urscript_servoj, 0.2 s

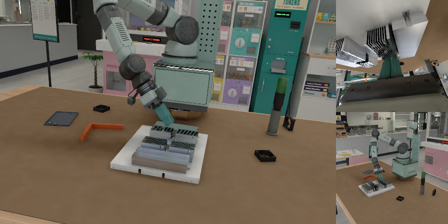R joints 55 62 41 130 5 12 -118, 337 0 85, 6 64 -77, -100 9 0, 6. Camera 1210 152 428, -93 -17 -33, -20 98 7
servoj([0.9656, 1.0903, 0.7070, 2.2616, 0.0903, 0.2179, -2.0600])
rq_move(239)

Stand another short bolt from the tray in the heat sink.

servoj([0.9622, 1.1012, 0.7010, 2.2559, 0.0860, 0.2146, -2.0624])
rq_move(242)
